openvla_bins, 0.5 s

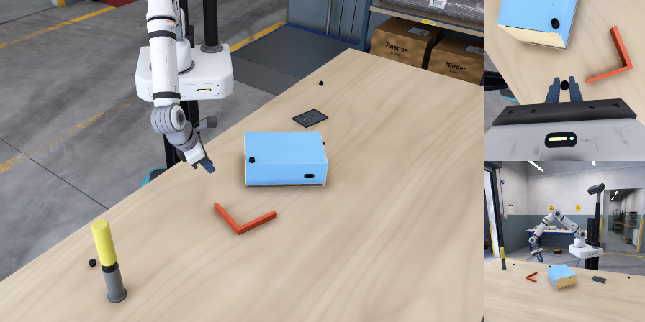R -93 14 1410, 42 54 73, 32 66 -67, 17. Base. Camera 978, 0 -80 -60

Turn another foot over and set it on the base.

157 81 162 153 156 68 24 128 128 128
